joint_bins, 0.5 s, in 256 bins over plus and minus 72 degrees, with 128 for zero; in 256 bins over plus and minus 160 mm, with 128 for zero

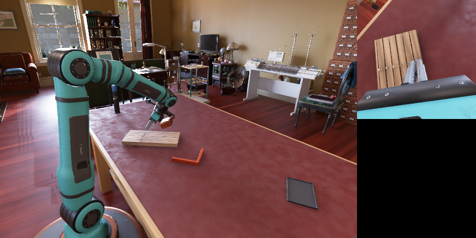R joints 15 2 117 29 82 48, 576 -26 56, -16 55 -82, 96 29 0, 6. Base. Camera -397 -642 578, 85 36 -38, 39 -92 0

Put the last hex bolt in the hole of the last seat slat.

128 128 129 128 127 128 11 128 128 128
